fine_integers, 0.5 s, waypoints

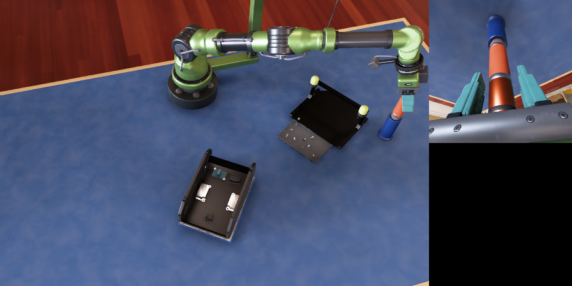R 345 559 175, 18 29 -94, -85 52 0, 52. Camera 962 -178 1086, -55 15 -82, 26 97 0
34480,55856,17545,-13804,24691,2395,5214

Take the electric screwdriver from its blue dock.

34439,55867,17538,-13813,24715,2372,1214
